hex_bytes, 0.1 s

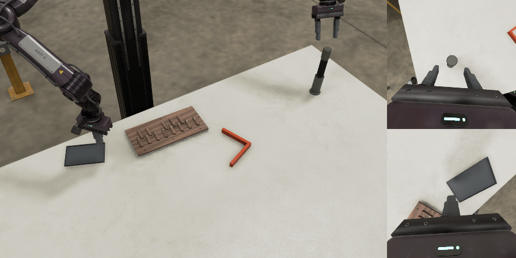R -341 1056 913, 0 100 1, -94 0 33, 0. L 533 881 1315, 9 89 -44, -98 1 -19, 62. Base. Camera 1148, 0 74 68, 100 0 0

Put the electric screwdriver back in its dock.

800800800800800800FFF8037FD7C98008008006EE800800800
